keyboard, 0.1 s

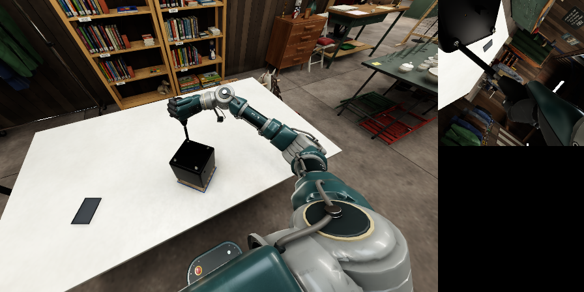R -195 359 471, -85 11 51, -50 11 -86, 0, tips 37 66 101, 20 35 72, 5 34 72, -9 30 68, -20 28 67. Base. Head -25 52. Camera 714, 0 79 61, 100 0 0

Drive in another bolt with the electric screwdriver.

> thumb -1 1 0
